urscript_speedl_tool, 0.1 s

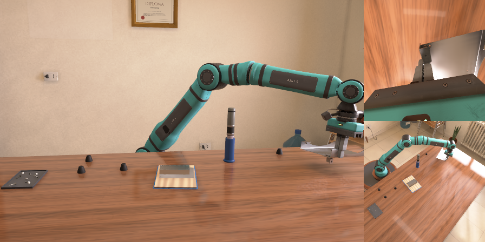R 568 327 1026, -10 99 -5, -44 0 90, 2. Base. Camera 418, 0 21 98, 100 -2 0

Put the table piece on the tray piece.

speedl(in_tool([0.108, 0.011, -0.003, 0.02, 0.00, -0.20]), a=5)
rq_move(255)
set_base([0.000, 0.000, 0.00])
